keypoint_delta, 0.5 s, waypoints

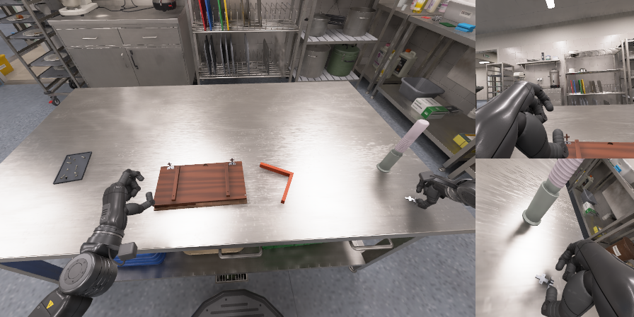R 610 576 341, 0 100 1, 47 0 88, 17, tips 17 24 106, 17 69 108, 6 44 74, -10 41 66, -22 39 59. L -246 447 303, 36 48 80, 40 70 -59, 19, tips 17 -23 106, 17 -71 108, 7 -43 75, -10 -40 66, -22 -39 60. Base. Camera 600, 0 74 67, 100 0 0

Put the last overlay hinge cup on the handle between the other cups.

R498530501499500497504500504t500500501i500500500m500500500r500500500l500500500 L500500500500500500500500500t500501500i500500500m500500500r500500500l500500500 B500500500
